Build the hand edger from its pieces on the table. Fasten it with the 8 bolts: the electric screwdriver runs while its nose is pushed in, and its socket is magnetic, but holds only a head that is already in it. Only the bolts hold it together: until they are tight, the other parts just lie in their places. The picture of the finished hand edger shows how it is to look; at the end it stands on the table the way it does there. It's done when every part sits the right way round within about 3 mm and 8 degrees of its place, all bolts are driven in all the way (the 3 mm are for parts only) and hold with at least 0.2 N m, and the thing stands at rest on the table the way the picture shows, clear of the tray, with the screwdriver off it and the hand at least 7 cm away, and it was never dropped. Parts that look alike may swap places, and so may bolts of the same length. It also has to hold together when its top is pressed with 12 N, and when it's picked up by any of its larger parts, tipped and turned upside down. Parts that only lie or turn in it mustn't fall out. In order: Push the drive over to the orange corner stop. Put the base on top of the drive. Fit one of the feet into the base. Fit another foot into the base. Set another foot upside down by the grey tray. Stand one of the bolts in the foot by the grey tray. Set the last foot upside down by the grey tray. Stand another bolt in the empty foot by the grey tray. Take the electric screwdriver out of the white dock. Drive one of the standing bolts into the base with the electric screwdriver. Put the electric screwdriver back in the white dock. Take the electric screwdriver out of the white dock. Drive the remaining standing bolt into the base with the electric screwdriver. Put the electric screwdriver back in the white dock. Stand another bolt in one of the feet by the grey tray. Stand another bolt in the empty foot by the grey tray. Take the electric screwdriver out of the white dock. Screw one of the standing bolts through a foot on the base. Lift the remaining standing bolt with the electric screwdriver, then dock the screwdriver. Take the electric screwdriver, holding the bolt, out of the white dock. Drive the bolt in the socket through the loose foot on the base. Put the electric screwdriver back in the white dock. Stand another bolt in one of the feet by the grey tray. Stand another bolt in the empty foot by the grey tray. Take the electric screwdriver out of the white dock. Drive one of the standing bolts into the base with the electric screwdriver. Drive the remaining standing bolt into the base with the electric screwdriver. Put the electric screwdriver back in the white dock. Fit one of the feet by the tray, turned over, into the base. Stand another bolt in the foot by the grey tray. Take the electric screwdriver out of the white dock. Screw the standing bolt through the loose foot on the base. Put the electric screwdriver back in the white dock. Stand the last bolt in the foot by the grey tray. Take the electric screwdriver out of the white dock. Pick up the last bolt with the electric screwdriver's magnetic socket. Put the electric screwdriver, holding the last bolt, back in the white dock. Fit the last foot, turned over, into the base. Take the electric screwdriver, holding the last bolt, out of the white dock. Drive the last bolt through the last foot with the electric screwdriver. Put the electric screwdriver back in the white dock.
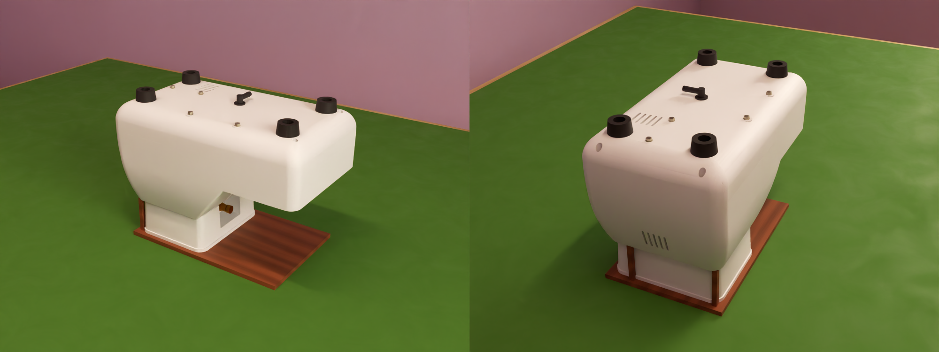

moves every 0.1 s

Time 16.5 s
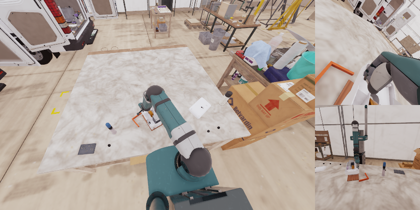C553 R459732404497600505452494588000t521544580i517552625m506544574e497603342

R501490497
R502480499500500500500i501493498
R502471501500501500500i501495498
R503474501i500501500
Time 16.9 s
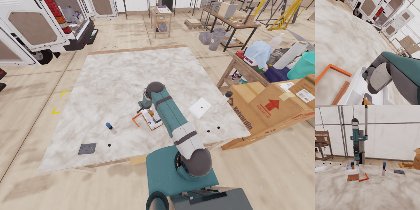C553 R460722404497600505453494588000t521544580i518544623m506544574e498596341

R502477501
R501479501i499503501
R500486501
R500495500i500501501
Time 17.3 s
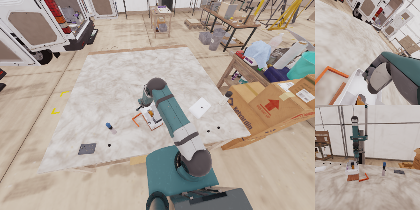C553 R460715405498600505453494588000t521544580i517547624m506544574e499588340

hold
hold
hold
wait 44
R501500500
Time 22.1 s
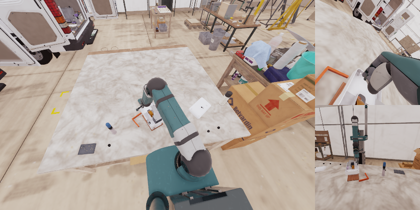C553 R460715405498600505453495588000t521544580i517548625m506544574e499588340

R509498500500502500500
R521495501501504501500
R534492502502506501500
R544490503503507501500
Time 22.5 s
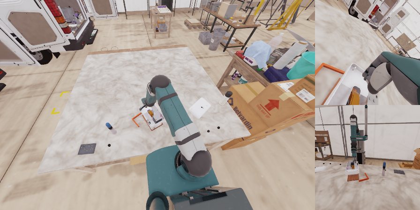C553 R471713405497600507459492591000t521544580i517548625m506544574e503585340

R550490503504509501500
R552491502504509501500
R553491502503510501500
R553491502503510501500
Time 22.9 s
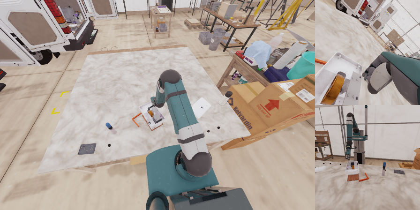C553 R493709406496599513473486595000t521544580i517548625m506544574e514579342

R554492502504510501500
R554492503504510500500
R553492504504510500500
R553491503504511500500
